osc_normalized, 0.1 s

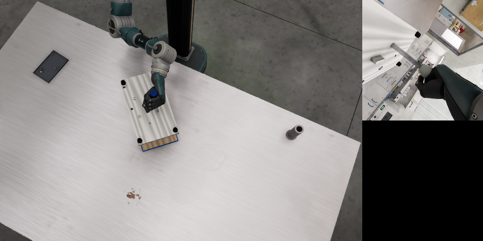R 611 187 280, 90 -41 -11, 40 91 -13, 0, tips 35 64 102, 20 38 67, 6 37 67, -9 33 63, -22 32 59. Base. Camera 885 477 1310, -28 -13 -95, -44 90 1

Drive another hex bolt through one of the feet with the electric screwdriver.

[-0.007, -0.003, 0.028, 0.000, 0.000, 0.000, 1.00, 0.000, 0.000, 0.000, 0.000, 0.000, 0.000, 0.000, 0.000, 0.000, 0.000, 0.000, 0.000, 0.000, 0.000, 0.000, 0.000, 0.000, 0.001]
